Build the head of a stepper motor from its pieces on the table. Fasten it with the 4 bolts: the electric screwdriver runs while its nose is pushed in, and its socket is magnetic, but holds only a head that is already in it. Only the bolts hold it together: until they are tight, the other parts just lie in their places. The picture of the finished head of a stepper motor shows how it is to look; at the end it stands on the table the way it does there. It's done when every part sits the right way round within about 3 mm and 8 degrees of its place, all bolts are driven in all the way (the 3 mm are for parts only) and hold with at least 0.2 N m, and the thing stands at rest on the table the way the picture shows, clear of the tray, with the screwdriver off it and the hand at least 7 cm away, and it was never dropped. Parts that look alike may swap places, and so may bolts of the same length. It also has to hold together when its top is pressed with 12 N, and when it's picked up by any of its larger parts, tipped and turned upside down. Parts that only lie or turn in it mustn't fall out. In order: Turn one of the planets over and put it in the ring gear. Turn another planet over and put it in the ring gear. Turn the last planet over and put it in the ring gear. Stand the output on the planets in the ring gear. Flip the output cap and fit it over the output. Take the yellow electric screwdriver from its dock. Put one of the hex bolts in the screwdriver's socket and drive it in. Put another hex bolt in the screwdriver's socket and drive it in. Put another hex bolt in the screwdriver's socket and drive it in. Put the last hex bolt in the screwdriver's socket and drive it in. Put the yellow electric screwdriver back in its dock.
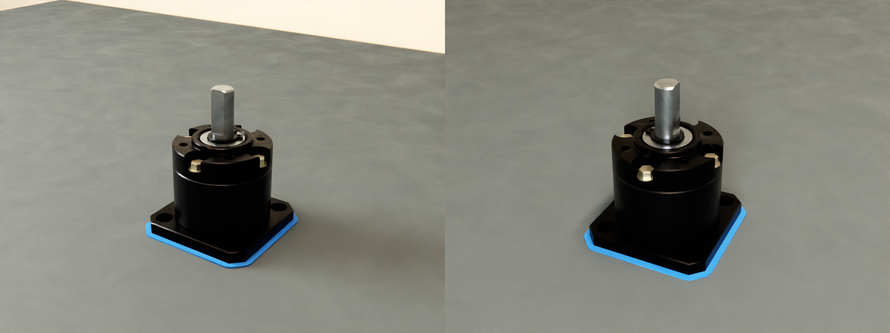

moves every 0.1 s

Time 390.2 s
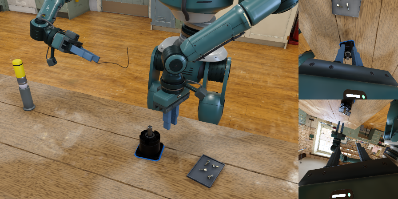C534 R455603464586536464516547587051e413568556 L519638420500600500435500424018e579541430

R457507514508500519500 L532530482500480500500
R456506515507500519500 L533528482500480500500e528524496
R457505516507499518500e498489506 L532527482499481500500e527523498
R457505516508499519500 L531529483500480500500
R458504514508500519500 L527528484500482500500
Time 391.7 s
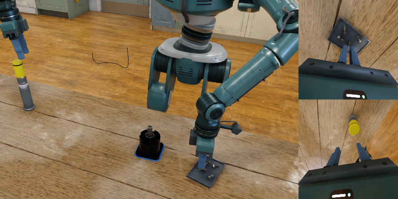C534 R386611487511599495486507599051e411559559 L542664407500600500480500402010e597563429

R470507510505500513500
R481508506504500509500
R489507503502500505500
R496505501
hold
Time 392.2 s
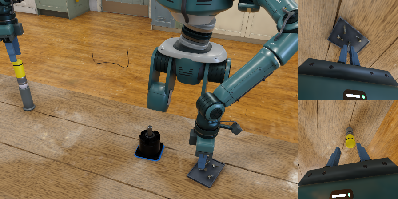C534 R379614490500600499485501599051e411559558 L542664407500600500480500402010e597563429

hold
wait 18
R500501501
R499504503
R499508505
R498513505
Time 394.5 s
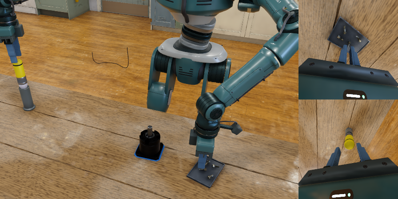C534 R379616491500600499485501599051e411559559 L542664407500600500480500402010e597563429

R498521504
R498527503
R499532501
R499532500
R500529499
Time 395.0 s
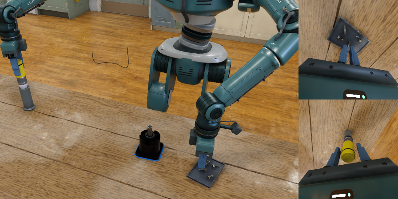C534 R378631492500600499485501599051e412562558 L542664407500600500480500402010e597563429

R500525500
R500517500
R500511500
R500505500
hold
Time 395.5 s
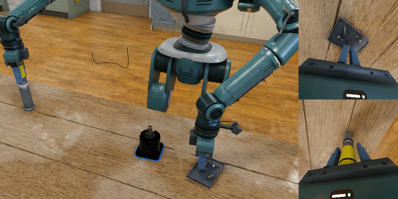C534 R378638492500600499486501599051e412565557 L542664407500600500480500402010e597563429

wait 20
R500500500500500500472
hold
hold
hold
hold
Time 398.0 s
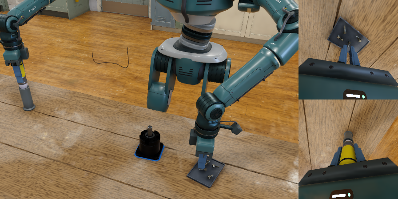C534 R378638492500600499486501599035e412565557 L542664407500600500480500402010e597563429

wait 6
R501498500
R501494500
R501487500
R501480500
R501471499
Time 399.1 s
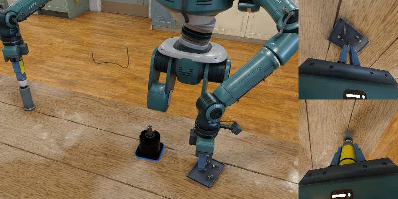C534 R379632492500600499485501599035e412563558 L542664407500600500480500402010e597563429

R500466499
R500461500
R501462500e499488503
R501464500
R500471499
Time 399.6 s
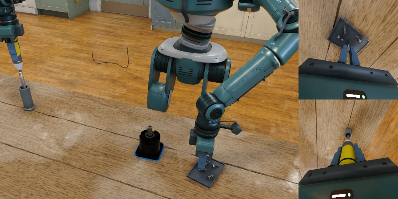C534 R379613492500600499486501599035e411558560 L542664407500600500480500402010e597563429

R500480499
R500488500
R500494500
hold
hold
R500499500
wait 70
L500501499
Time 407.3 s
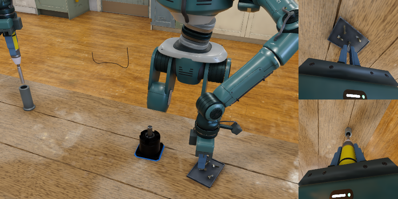C534 R378609492500600499485501599035e411557560 L542664407500600500480500402010e596563429

L500502499
L500505500500499500500
L500507500
L500509499
L500509499500499500500
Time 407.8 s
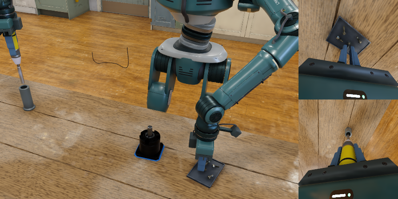C534 R379609492500600499485501599035e411557560 L542667407501600500481500402010e595565429

L501508501
L501505500
L500503500
hold
hold
